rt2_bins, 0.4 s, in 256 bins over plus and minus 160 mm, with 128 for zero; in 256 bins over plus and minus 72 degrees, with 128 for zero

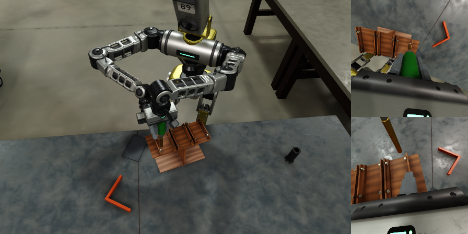R 506 -8 981, 54 47 -70, 66 -75 0, 0. L 550 45 1121, 0 0 -100, 67 -75 0, 33. Base. Camera 1042 269 1880, -59 -20 -78, -36 93 3

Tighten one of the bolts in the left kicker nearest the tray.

0 128 128 128 128 128 128 255 129 125 128 128 128 128 255 128 128 128
